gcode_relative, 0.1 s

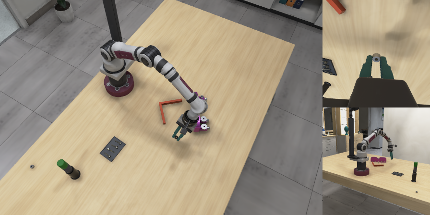R 464 -155 91, -20 -31 -93, 98 -6 -20, 16. Camera 629 -577 1158, -25 43 -87, 86 51 0

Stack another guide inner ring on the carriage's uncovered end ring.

G91 G1 X11.1 Y20.6 Z2.1 A-0.5 B-1.3 C0.9 S0.0
